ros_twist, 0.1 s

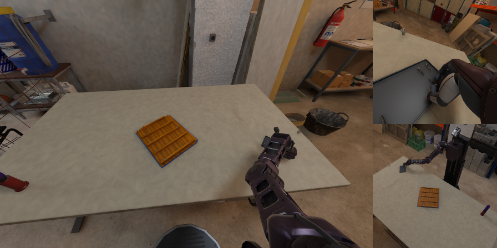R 470 -582 5, 29 -11 -95, -36 -93 0, 6, tips 14 26 90, 15 53 91, 5 37 62, -8 34 55, -18 33 50. Base. Head -5 45. Camera 132 -10 631, 70 -6 -71, -9 -100 0

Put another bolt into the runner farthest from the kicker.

twist: {linear: {x: 0.006, y: 0.000, z: -0.016}, angular: {x: 0.00, y: 0.00, z: 0.00}}
gripper: {position: 0.006}
thumb: {thumb_x: 0.000, thumb_y: 0.000, thumb_z: 0.000}
index: {index_x: 0.000, index_y: 0.000, index_z: 0.000}
middle: {middle_x: 0.000, middle_y: 0.000, middle_z: 0.000}
ring: {ring_x: 0.000, ring_y: 0.000, ring_z: 0.000}
little: {little_x: 0.000, little_y: 0.000, little_z: 0.000}
cmd_vel: {linear: {x: 0.000, y: 0.000}, angular: {z: 0.00}}
head: {pan: 0.00, tilt: 0.00}
